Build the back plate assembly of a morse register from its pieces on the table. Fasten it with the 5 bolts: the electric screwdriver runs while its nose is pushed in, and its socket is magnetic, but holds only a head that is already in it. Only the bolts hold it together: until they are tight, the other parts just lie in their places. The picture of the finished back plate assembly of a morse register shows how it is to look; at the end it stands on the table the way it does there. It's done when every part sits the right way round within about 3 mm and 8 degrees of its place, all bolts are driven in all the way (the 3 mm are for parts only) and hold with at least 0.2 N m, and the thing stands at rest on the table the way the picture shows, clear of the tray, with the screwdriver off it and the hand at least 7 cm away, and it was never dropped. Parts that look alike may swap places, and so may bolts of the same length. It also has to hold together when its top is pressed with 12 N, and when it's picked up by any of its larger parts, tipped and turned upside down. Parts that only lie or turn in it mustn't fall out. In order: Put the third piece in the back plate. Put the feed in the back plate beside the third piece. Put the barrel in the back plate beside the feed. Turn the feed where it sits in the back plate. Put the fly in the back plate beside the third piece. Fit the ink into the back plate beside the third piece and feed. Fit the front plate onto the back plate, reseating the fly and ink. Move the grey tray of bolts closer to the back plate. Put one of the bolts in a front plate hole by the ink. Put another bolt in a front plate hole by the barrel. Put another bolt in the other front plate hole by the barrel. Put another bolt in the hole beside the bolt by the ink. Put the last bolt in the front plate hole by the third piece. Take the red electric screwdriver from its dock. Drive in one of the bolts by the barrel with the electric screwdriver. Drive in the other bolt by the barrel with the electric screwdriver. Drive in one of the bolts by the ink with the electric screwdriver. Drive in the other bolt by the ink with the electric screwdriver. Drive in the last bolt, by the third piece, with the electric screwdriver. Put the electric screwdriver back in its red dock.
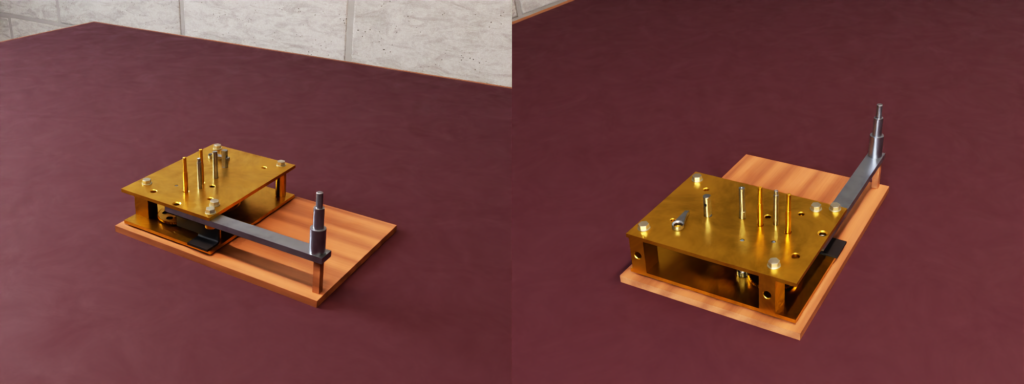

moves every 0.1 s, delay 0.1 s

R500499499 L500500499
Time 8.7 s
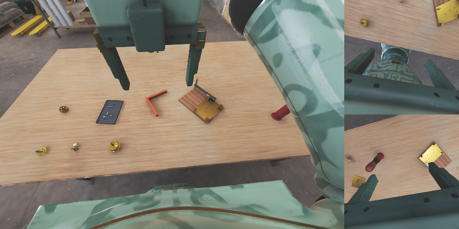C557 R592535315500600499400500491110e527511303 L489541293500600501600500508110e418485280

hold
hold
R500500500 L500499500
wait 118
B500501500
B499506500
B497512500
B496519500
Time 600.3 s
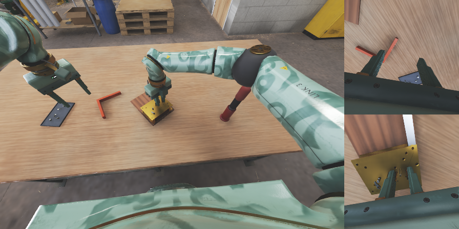C557 R481616341500600500574500567025e546545312 L408585321501600500436500423070e368547262

hold
hold
hold
hold
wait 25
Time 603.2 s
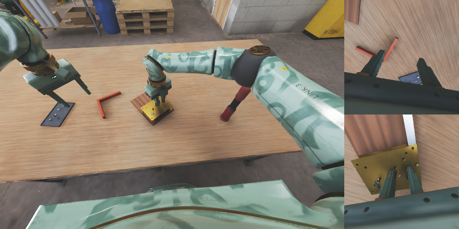C557 R481616341500600500574500567025e546545312 L408585321501600500436500423070e368547262

R500498500
hold
hold
hold
hold
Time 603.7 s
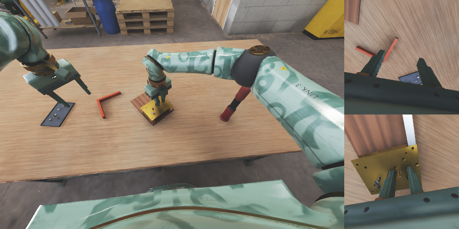C557 R481616341500600500574500567025e546545312 L408585321501600500436500423070e368547262

R500499500
hold
R500499499
R500499499
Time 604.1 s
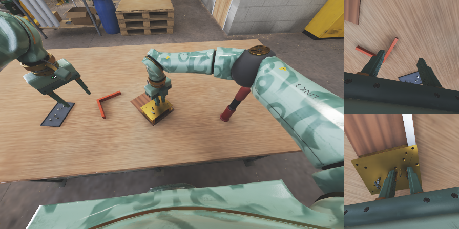C557 R481616341500600500574501567025e546545312 L408585321501600500436500423070e368547263

hold
hold
hold
hold
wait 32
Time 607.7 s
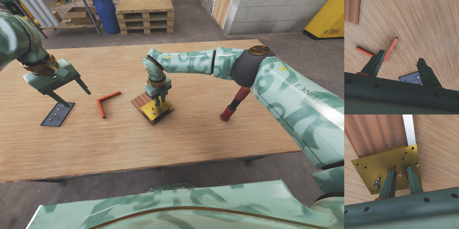C557 R481616341500600500574501567025e546545312 L408585321501600500436500423070e368547263

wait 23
R500500499500500499514
R500500499500500499503
hold
R500499500
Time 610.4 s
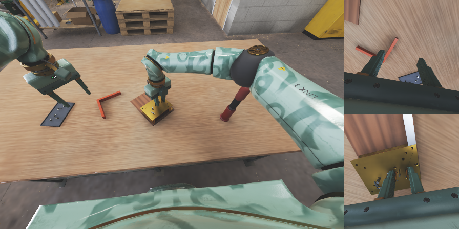C557 R481616341501600500574500567028e545545312 L408585321501600500436500423070e368547263

hold
R500497500
R501496499
R501495499
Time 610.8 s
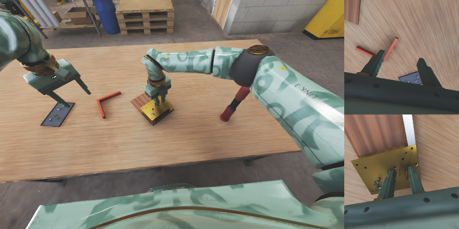C557 R481616341500600500574500567028e545545312 L408585321501600500436500423070e368547263

R500494500
R500493500
R500492500
R500492500
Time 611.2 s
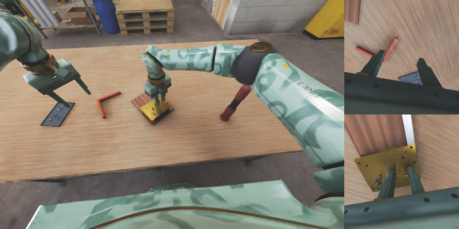C557 R481613341500600500574500567028e545543312 L408585321501600500436500423070e368547263

R500492500
R500489499
R500483499500500500540
R500475499500500500540
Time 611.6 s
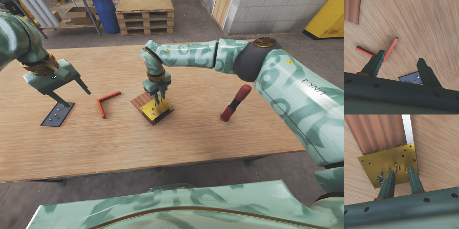C557 R481609341500600500574500567031e546541312 L408585321501600500436500423070e368547263

R500471500500500500524
R500472500
R500478499
R500488499
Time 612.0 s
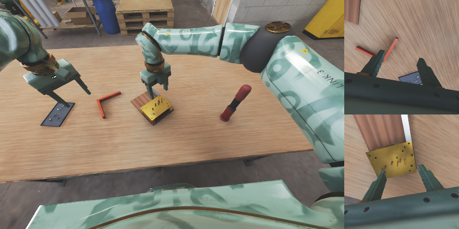C557 R481598341500600500574500567070e546534313 L408585321501600500436500423070e368547263

hold
R500499500
hold
hold
hold
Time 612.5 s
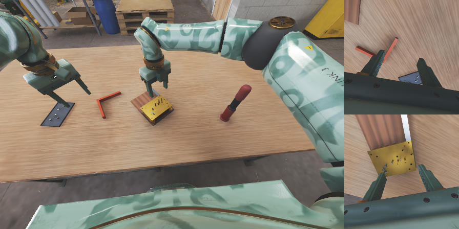C557 R481596341500600499574500567070e546532312 L408585321501600500436500423070e368547263

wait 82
L499500500500499500540
L495501500500495500500
L488503501500488500500
L480505503500479500500e497503493
L472507504500472500500
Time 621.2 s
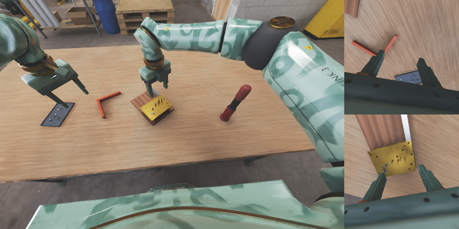C557 R481596341500600499574500567070e546532312 L404587322501600500446500416070e368546262

L465509505499465500500
L461511506499460500500
L459511507500457501500
L459512506500458501500
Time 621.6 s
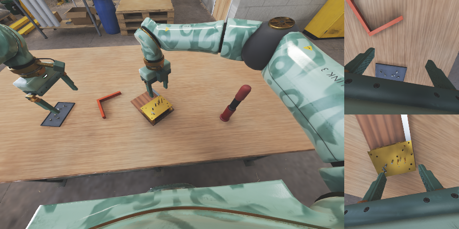C557 R481596341500600499574500567070e546533312 L389591325502600499496499400110e366547258

L459511506500458501500
L459512507500458501500
L459512507500458501500
L459512507500457502500
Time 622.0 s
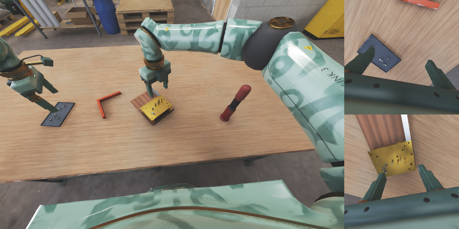C557 R481596341500600500574500567070e546532312 L371596328501600499556498417110e365547257

L459511506500458502500
L460511506500460502500
L466510506501465501500
L472508505501470501500
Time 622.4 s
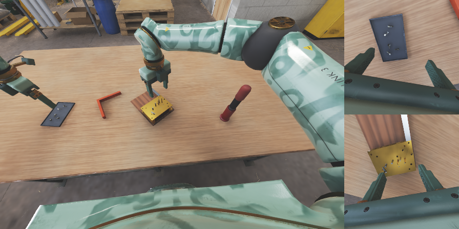C557 R481596341500600500574500567070e546532313 L354602330501600498593499463110e367548260

L481504503500479501500
L489502502500488501500
L495500502501495501500
hold
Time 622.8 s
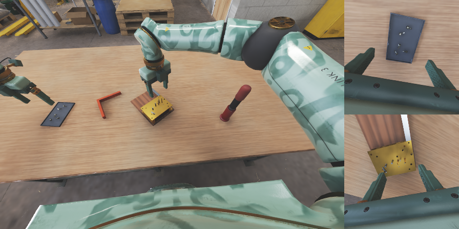C557 R481596341500600500574500567070e546532312 L346604332501600498600499490110e370548264

L500499500500500501500
hold
hold
hold
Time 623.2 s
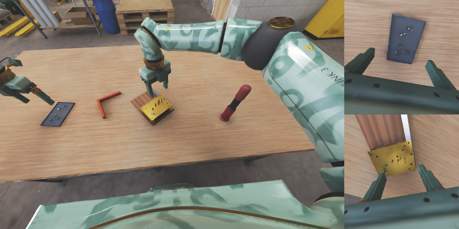C557 R481596341500600499574500567070e546532312 L346604332500600498600500491110e370548264

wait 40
L501502499
L501507499
L501515499501499500500
L503523500
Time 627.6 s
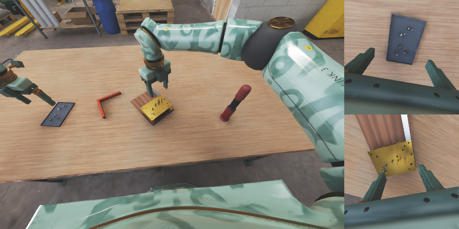C557 R481596341500600500574500567070e546532312 L346606332500600499600500491110e370549264

L503529500501499500500
L503531500501499500500
L502529499501499500500
L502525500
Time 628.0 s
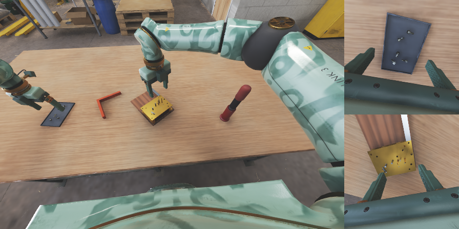C557 R481596341500600499574500567070e546532312 L348619332500600500600500492110e371553264

L501519500
L501514500
L500509499
L500506499
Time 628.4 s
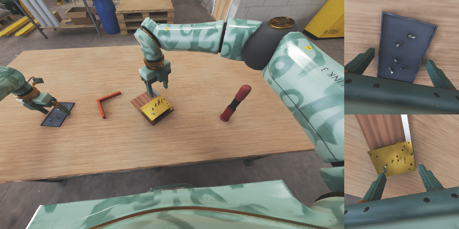C557 R481596341500600500574500567070e546532312 L348627332500600500600500493110e373557265

hold
L500500500
L500499500501500500460
L500499500501500500460
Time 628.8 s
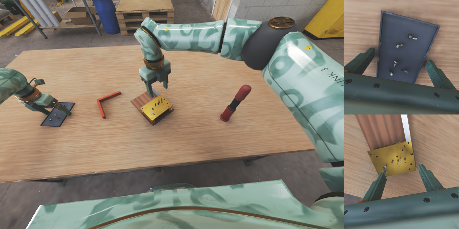C557 R481596341500600499574500567070e546532312 L348628332500600500600500493105e373558266

L501499499500500500490
L500499499500500500490
L500499499500500500490
hold
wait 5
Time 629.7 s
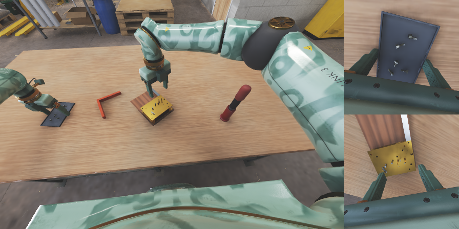C557 R481596341500600499574500567070e546532312 L348628332500600501600500493096e373558265

hold
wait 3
L500495500
L500489500
L500479500
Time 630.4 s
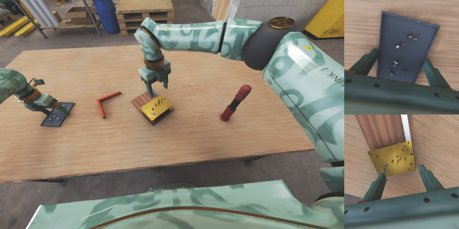C557 R481596341500600499574500567070e547532312 L348627332500600500600500493096e373558265

L501468499
L500468499
L500475500
L500485500
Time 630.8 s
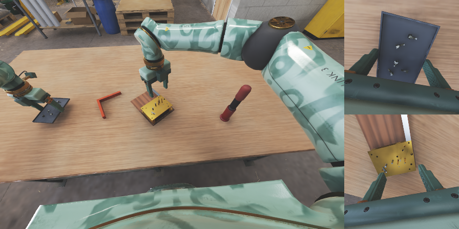C557 R481596341500600499574500567070e546532312 L348617332500600500600500493096e371554263

hold
L501495499
hold
hold
hold
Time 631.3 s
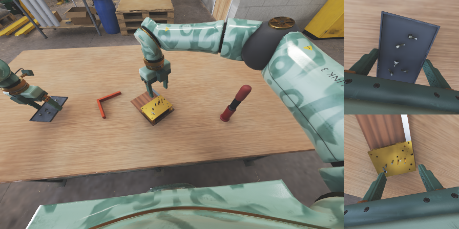C557 R481596341500600499574500567070e547532312 L348615332500600501600500493096e370553263

hold
B497495500
B491484500
B484473500
B478463501
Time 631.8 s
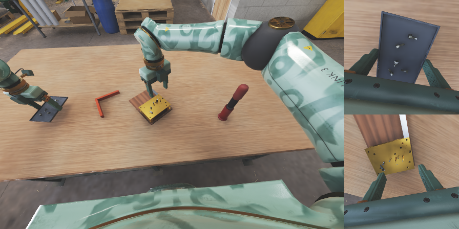C557 R481597341501600499574500567070e546532312 L348616332501600500600499493096e370553263

B474458500
B474457500
B477461500
B481468500
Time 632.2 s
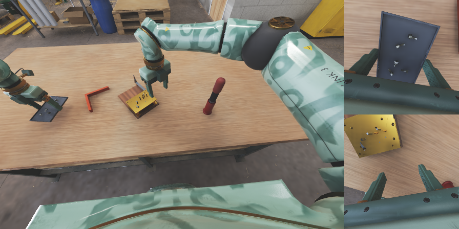C557 R481596341500600500574500567070e544532314 L348615332500600501600500493096e368553264

B487480500
hold
hold
hold
